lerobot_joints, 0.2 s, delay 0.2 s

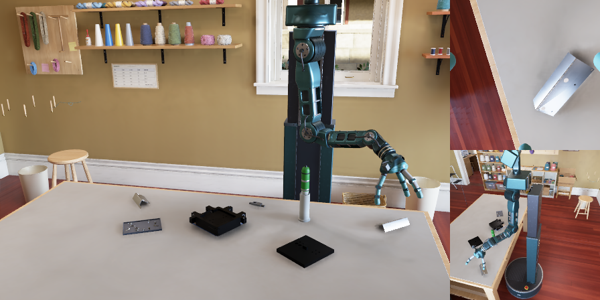R joints -64 -1 101 -34 -41 -143, 331 370 892, 33 28 -90, -69 -58 -43, 148, tips 0 -87 151, 75 43 151, -75 43 151. Torso joints 769. Base. Camera 1878 131 1548, -92 -25 -30, -26 97 -3
{"j1.pos": -64.1, "j2.pos": -1.2, "j3.pos": 100.7, "j4.pos": -33.9, "j5.pos": -41.1, "j6.pos": -142.5, "grip.pos": 100, "thumb_x.pos": 0.0, "thumb_y.pos": -86.8, "thumb_z.pos": 151.2, "index_x.pos": 74.8, "index_y.pos": 43.2, "index_z.pos": 151.4, "middle_x.pos": -75.1, "middle_y.pos": 43.3, "middle_z.pos": 151.5, "t1.pos": 769.0, "forward.pos": 0.0, "left.pos": 0.0, "turn_left.pos": 0.0}

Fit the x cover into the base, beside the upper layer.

{"j1.pos": -64.4, "j2.pos": -0.9, "j3.pos": 96.5, "j4.pos": -36.9, "j5.pos": -38.1, "j6.pos": -138.6, "grip.pos": 100, "thumb_x.pos": 0.0, "thumb_y.pos": -86.9, "thumb_z.pos": 151.2, "index_x.pos": 75.0, "index_y.pos": 43.6, "index_z.pos": 151.3, "middle_x.pos": -75.3, "middle_y.pos": 43.1, "middle_z.pos": 151.7, "t1.pos": 769.0, "forward.pos": 0.0, "left.pos": 0.0, "turn_left.pos": 0.0}
